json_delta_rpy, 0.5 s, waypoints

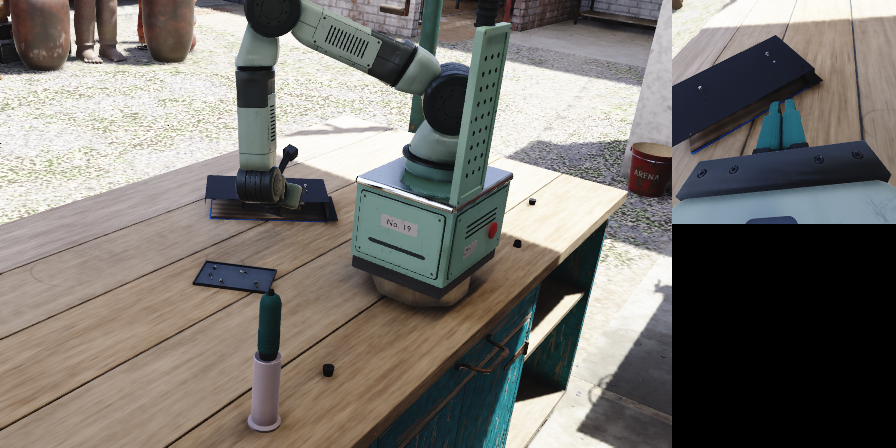R 334 5 844, 27 -84 -47, -95 -30 -1, 6. Camera -594 1245 1478, 50 -77 -40, -82 -57 8

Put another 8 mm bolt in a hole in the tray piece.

{"arm": {"position": {"x": 31.9, "y": -83.3, "z": 16.3}, "rotation": {"roll": -18.6, "pitch": -5.7, "yaw": 9.5}, "grip": 0.00}}
